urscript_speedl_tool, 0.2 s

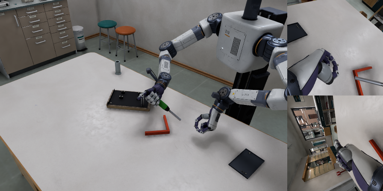R 44 618 837, 7 -47 -88, -68 63 -39, 0, tips 54 100 78, 22 34 62, 5 29 63, -11 30 68, -28 41 74. L 260 784 804, -77 61 21, -11 -46 88, 0, tips 19 -40 106, 20 -52 108, 6 -45 62, -10 -43 56, -22 -42 51. Base. Camera 856, 0 59 81, 100 0 0

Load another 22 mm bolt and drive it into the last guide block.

speedl(in_tool([0.000, 0.000, 0.000, 0.00, 0.00, 0.00]), a=5) # right
rq_move(255) # right
set_thumb([0.000, 0.000, 0.000]) # right
set_index([0.000, 0.000, 0.000]) # right
set_middle([0.000, 0.000, 0.000]) # right
set_ring([0.000, 0.000, 0.000]) # right
set_little([0.000, 0.000, 0.000]) # right
speedl(in_tool([-0.005, 0.013, 0.031, -0.28, -0.11, 0.20]), a=5) # left
rq_move(255) # left
set_thumb([0.000, 0.000, 0.000]) # left
set_index([0.000, 0.000, 0.000]) # left
set_middle([0.000, 0.000, 0.000]) # left
set_ring([0.000, 0.000, 0.000]) # left
set_little([0.000, 0.000, 0.000]) # left
set_base([0.000, 0.000, 0.00])
